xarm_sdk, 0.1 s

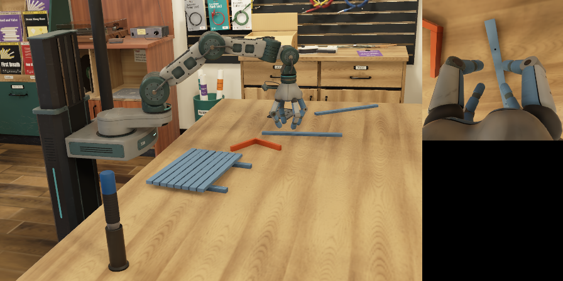R 695 209 817, 0 0 -100, 81 59 0, 58, tips 0 -38 158, 38 0 157, 0 39 158, -39 0 158. Base. Camera 994 -1666 1400, -30 90 -32, 95 30 -5
arm.set_servo_cartesian([694.6, 209.0, 816.8, -179.9, 0.2, 126.1])
arm.set_gripper_position(309)
arm.move_thumb(0.0, -38.4, 157.5)
arm.move_index(38.3, 0.0, 157.3)
arm.move_middle(0.0, 39.0, 157.6)
arm.move_ring(-38.8, 0.0, 157.6)
base.move(0.0, 0.0, 0.0)

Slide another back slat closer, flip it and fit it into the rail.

arm.set_servo_cartesian([695.5, 215.7, 820.2, -179.9, 0.2, 130.9])
arm.move_thumb(0.0, -38.6, 157.6)
arm.move_index(37.9, 0.0, 157.4)
arm.move_middle(0.0, 38.6, 157.5)
arm.move_ring(-39.1, 0.0, 157.4)
base.move(-0.1, 0.0, 0.0)
